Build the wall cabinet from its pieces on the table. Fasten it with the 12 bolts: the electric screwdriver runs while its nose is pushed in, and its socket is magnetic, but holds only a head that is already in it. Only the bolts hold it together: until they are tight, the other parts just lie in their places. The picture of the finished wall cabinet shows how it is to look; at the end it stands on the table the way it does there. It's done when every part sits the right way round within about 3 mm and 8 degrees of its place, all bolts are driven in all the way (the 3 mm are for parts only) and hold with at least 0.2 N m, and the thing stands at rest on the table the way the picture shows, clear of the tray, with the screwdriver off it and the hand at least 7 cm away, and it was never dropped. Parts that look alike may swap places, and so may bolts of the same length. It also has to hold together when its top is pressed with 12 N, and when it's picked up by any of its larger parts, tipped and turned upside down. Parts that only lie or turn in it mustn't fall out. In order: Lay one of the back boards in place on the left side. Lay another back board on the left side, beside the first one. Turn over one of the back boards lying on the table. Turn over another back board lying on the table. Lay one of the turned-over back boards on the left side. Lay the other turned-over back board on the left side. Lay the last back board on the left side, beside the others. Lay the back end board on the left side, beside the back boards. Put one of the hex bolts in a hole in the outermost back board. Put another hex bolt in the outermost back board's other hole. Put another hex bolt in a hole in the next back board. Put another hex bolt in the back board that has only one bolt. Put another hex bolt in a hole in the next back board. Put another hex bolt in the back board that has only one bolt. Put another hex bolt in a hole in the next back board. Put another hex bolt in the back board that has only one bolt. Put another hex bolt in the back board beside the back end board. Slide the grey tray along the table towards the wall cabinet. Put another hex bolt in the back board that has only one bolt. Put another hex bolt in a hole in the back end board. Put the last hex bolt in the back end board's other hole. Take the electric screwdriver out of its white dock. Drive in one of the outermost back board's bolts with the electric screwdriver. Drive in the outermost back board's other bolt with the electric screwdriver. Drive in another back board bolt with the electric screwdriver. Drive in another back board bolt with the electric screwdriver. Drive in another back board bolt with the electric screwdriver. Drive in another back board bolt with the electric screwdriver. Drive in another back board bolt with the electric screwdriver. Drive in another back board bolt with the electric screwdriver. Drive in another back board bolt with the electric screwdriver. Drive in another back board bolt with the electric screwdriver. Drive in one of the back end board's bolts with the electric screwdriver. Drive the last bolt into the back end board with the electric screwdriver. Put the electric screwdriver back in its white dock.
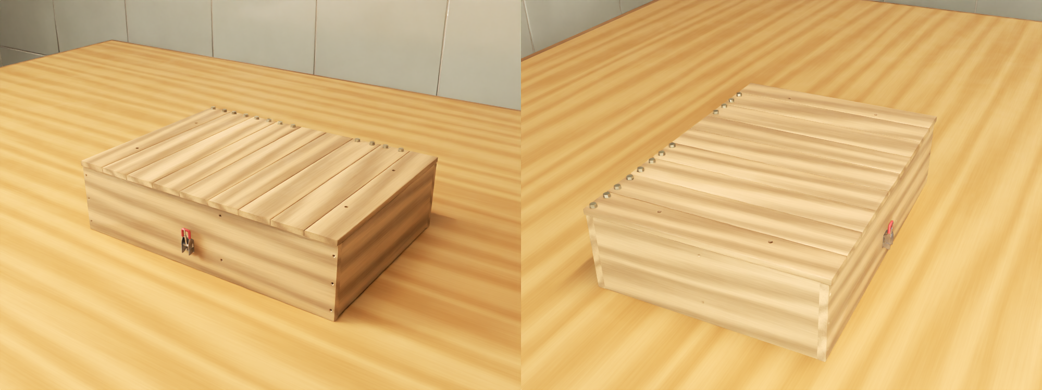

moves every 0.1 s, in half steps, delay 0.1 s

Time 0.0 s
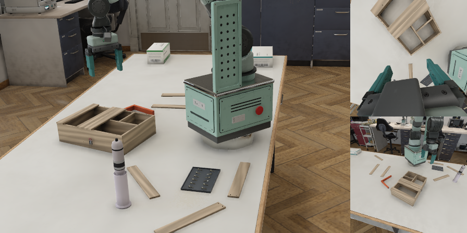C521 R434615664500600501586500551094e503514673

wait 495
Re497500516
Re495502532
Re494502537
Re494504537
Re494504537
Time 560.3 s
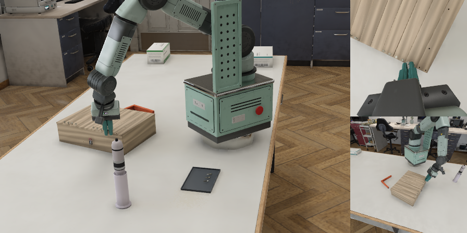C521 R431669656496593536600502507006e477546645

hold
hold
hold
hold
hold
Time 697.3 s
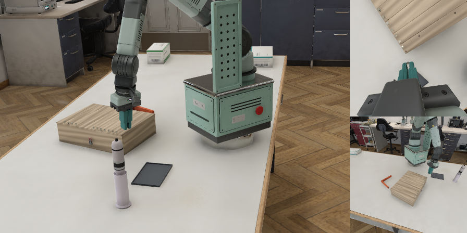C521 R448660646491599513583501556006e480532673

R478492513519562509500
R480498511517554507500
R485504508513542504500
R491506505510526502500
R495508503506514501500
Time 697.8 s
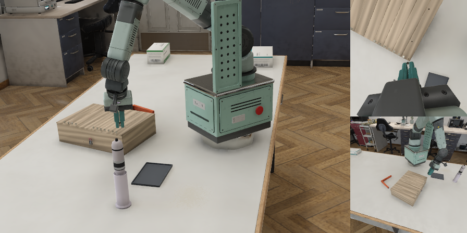C521 R443659649494595530599502514006e479535663

R498508502
R498506500
hold
hold
hold
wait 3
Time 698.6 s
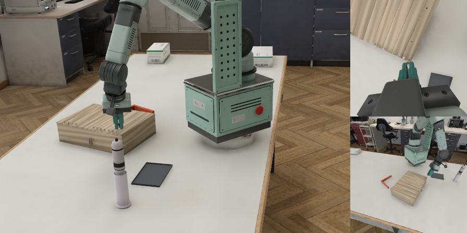C521 R442660649496594532600502507006e478537661

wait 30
R500502500
R502506500
R502512500
R502518500500500502500
R502520500
R502518502500500502500
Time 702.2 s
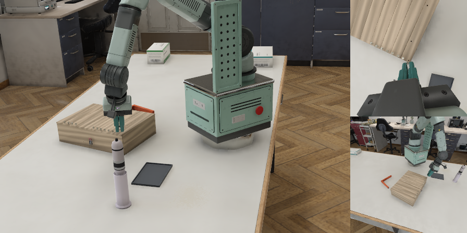C521 R443663649495594532600502507006e477538660

R500514502
R500508500
Re497502506
hold
hold
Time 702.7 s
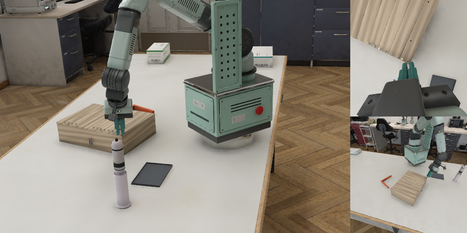C521 R443666649495595532600503508006e476540659

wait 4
R500502502501500504500
R498504502503500507500
R498502500503500505500
hold
hold
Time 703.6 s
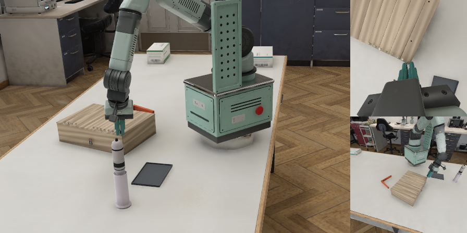C521 R442666650492594534600506507006e476540657

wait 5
R500502502
hold
R500504500
R500506498
R500506498
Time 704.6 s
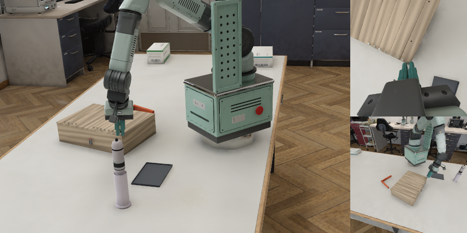C521 R442667650492594534600506507006e476540657

R500504500
R500504502
R498504502
hold
hold
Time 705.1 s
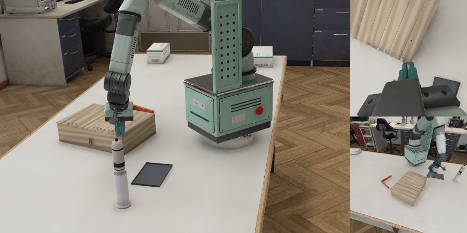C521 R442668650492594534600506507006e476541657

hold
hold
hold
hold
hold
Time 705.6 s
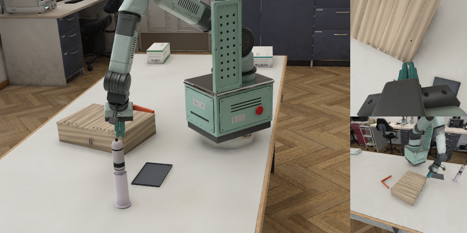C521 R442668650492594534600506507006e476542657

hold
hold
hold
hold
hold
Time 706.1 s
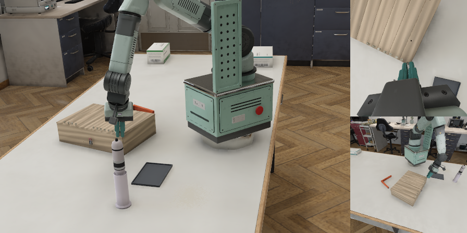C521 R442668650492594534600506507006e476542657

hold
hold
hold
hold
hold
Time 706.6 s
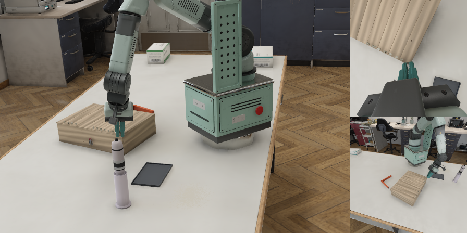C521 R442668650492594534600506507006e476542657

hold
hold
hold
hold
hold
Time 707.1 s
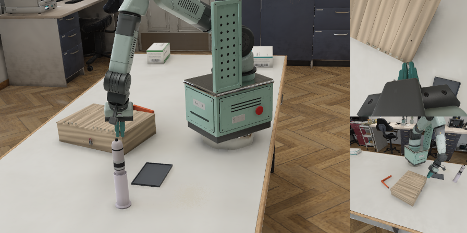C521 R442668650492594534600506507006e476542657

hold
hold
hold
hold
hold
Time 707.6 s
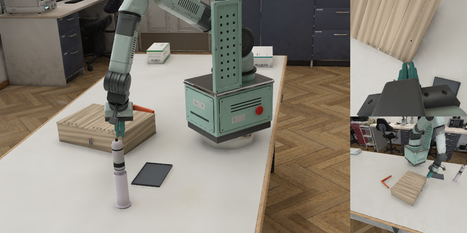C521 R442668650492594534600506507006e476542657

hold
hold
hold
hold
hold
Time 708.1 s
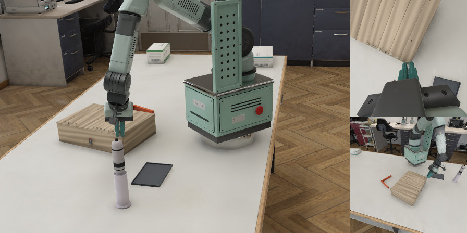C521 R442668650492594534600506507006e476542657

hold
hold
hold
hold
hold
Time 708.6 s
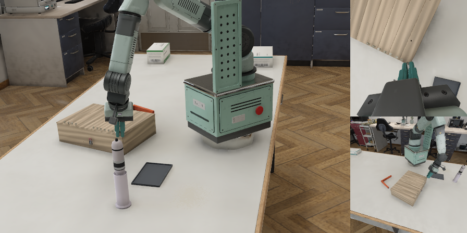C521 R442668650492594534600506507006e476542657

hold
hold
hold
hold
hold
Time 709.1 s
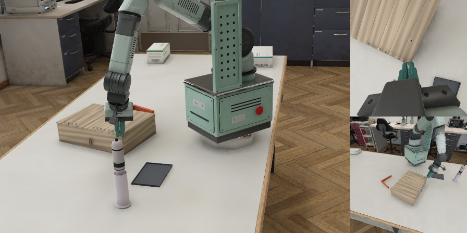C521 R442668650492594534600506507006e476542657

hold
hold
hold
hold
hold
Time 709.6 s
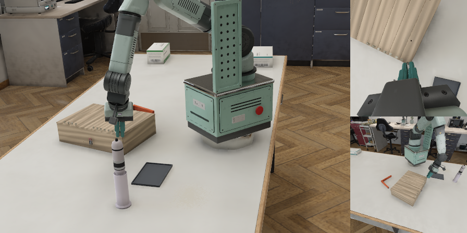C521 R442668650492594534600506507006e476542657

hold
hold
hold
hold
hold
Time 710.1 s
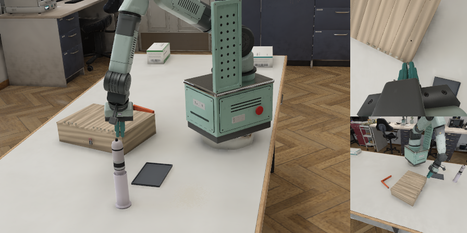C521 R442668650492594534600506507006e476542657

hold
hold
hold
hold
hold
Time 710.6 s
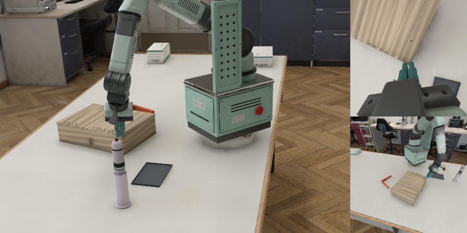C521 R442668650492594534600506507006e476542657

hold
hold
hold
hold
hold
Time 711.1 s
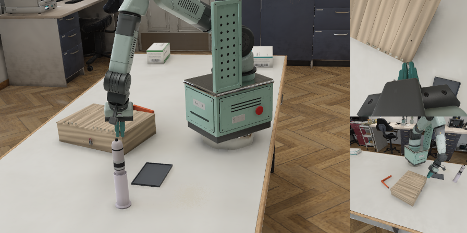C521 R442668650492594534600506507006e476542657

hold
hold
R502500498
hold
hold
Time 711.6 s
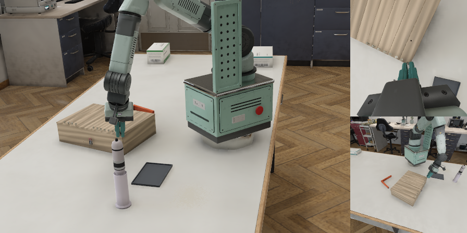C521 R442668650492594534600506507006e476541657

hold
hold
hold
hold
hold
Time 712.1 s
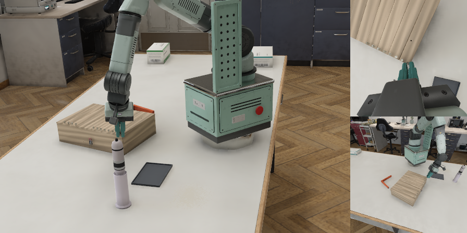C521 R442668650492594534600506507006e476541656

hold
hold
hold
hold
hold
hold
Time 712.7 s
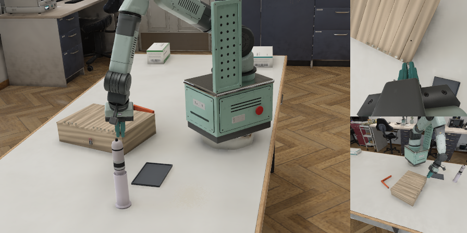C521 R442668650492594534600506507006e476541656

hold
hold
hold
hold
hold
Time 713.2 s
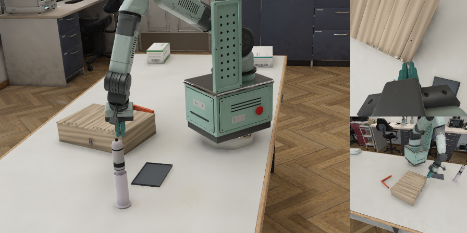C521 R442668650492594534600506507006e476541656

hold
hold
hold
hold
hold
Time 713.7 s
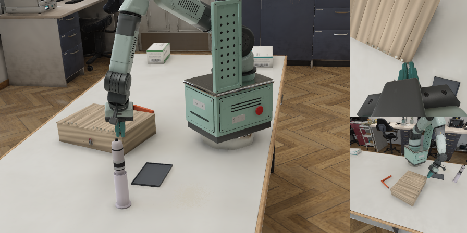C521 R442668650492594534600506507006e476541656

hold
hold
hold
hold
hold
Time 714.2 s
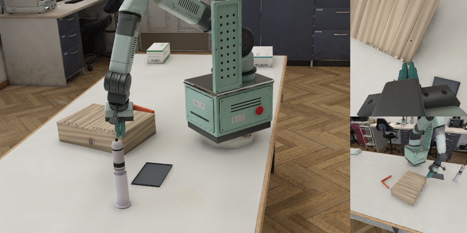C521 R442668650492594534600506507006e476541656

hold
hold
hold
hold
hold
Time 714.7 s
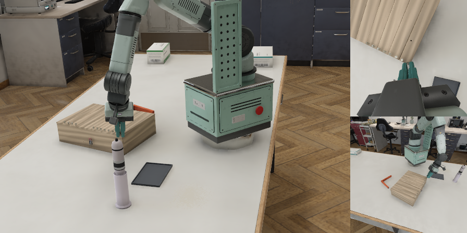C521 R442668650492594534600506507006e476541656

hold
hold
hold
hold
hold
hold
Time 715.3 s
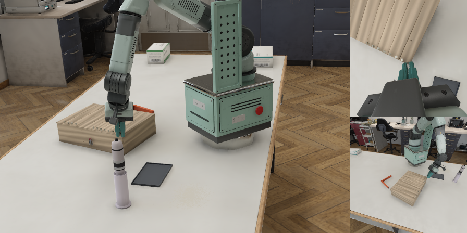C521 R442668650492594534600506507006e476541656

hold
hold
hold
hold
hold
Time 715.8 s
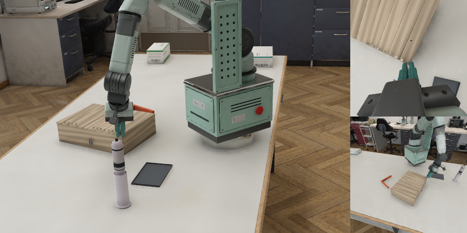C521 R442668650492594534600506507006e476541656

hold
hold
hold
hold
hold
